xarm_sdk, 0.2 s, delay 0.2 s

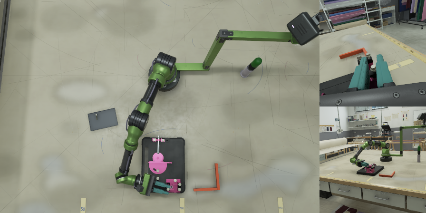R 585 7 102, 26 96 -11, 96 -27 1, 19. Camera 417 -34 1364, -18 1 -98, 0 100 1
arm.set_servo_cartesian([584.8, 7.5, 102.4, 177.2, -83.8, 77.3])
arm.set_gripper_position(168)

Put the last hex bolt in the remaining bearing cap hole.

arm.set_servo_cartesian([572.3, -12.3, 114.9, 188.6, -81.7, 65.0])
